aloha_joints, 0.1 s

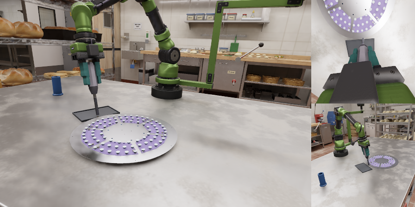R joints 31 29 13 91 -13 71 -113, 440 -121 134, 7 20 -98, 94 -34 0, 30. Camera 933 319 263, -88 -36 -30, -39 92 5
[0.537, 0.504, 0.227, 1.590, -0.230, 1.247, -1.970, 0.32]

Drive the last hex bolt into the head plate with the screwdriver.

[0.540, 0.510, 0.226, 1.588, -0.229, 1.245, -1.974, 0.01]
